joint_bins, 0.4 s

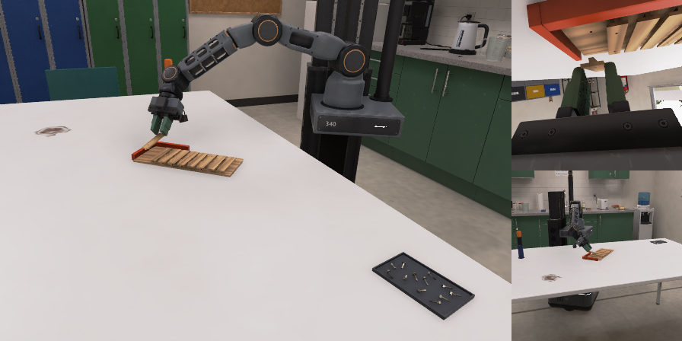R joints 75 67 58 55 49 80, 337 -604 74, 68 -13 -73, 19 98 0, 22. Torso joints 480. Base. Camera 1481 -216 469, -91 -6 -41, -8 100 3

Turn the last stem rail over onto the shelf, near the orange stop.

127 141 122 151 126 110 51 128 128 128 128
